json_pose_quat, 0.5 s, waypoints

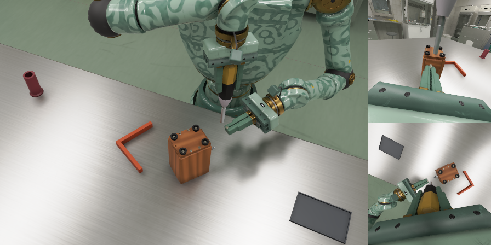R 447 -16 322, 12 5 -99, 38 -92 0, 33. L 437 8 144, 57 -80 -20, -82 -56 -10, 2. Base. Camera 1066 -32 933, -62 -9 -78, -14 99 0
{"right": {"position": [0.447, -0.016, 0.322], "rotation": [0.012, -0.979, -0.194, -0.065], "gripper": 0.033}, "left": {"position": [0.437, 0.008, 0.144], "rotation": [0.261, 0.669, -0.390, 0.577], "gripper": 0.002}, "base": [0.000, 0.000, 0.000]}

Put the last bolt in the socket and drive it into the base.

{"right": {"position": [0.447, -0.016, 0.323], "gripper": 0.000}, "left": {"position": [0.432, -0.012, 0.152], "rotation": [0.301, 0.666, -0.345, 0.589], "gripper": 0.003}}
